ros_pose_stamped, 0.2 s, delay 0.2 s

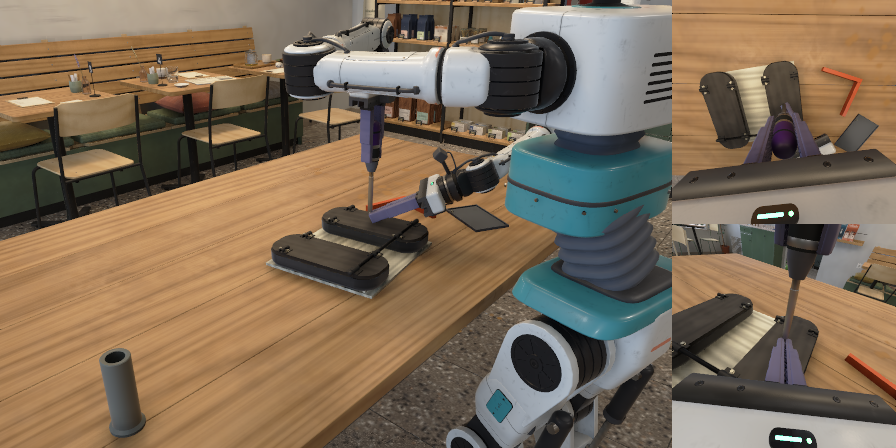R 470 136 59, 63 64 -44, 71 -70 1, 2. L 479 146 207, 1 0 -100, 41 -91 0, 32. Base. Camera -483 880 565, 76 -51 -40, -55 -83 0
right_pose: {position: {x: 0.4696, y: 0.1358, z: 0.0594}, orientation: {x: -0.782, y: -0.329, z: -0.489, w: 0.203}}
right_gripper: {position: 0.0017}
left_pose: {position: {x: 0.4791, y: 0.1459, z: 0.2070}, orientation: {x: 0.978, y: 0.207, z: 0.004, w: 0.001}}
left_gripper: {position: 0.0320}
base: {forward: 0.0000, left: 0.0000, turn_left: 0.000}

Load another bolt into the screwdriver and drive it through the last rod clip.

right_pose: {position: {x: 0.4694, y: 0.1337, z: 0.0546}, orientation: {x: -0.786, y: -0.329, z: -0.483, w: 0.200}}
right_gripper: {position: 0.0087}
left_pose: {position: {x: 0.4794, y: 0.1459, z: 0.2080}, orientation: {x: 0.978, y: 0.207, z: 0.003, w: 0.000}}
left_gripper: {position: 0.0000}
